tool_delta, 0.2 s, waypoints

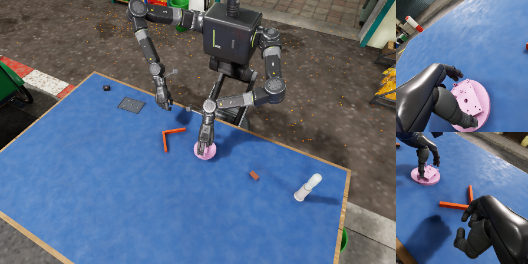R -159 972 880, 34 94 -4, -13 0 -99, 5, tips 18 32 106, 18 62 108, 6 43 74, -10 40 66, -21 39 59. L 10 1016 655, -6 100 -1, 15 2 99, 91, tips 15 6 124, 23 -100 125, 6 -99 125, -10 -40 66, -22 -39 59. Base. Camera 1065, -1 81 59, 100 1 0

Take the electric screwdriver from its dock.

R500500500500500500501t500500500i500500500m500500499r500500500l500500500 L501500479500500500499t500499500i500501500m500500500r500500500l500500500 B500500500
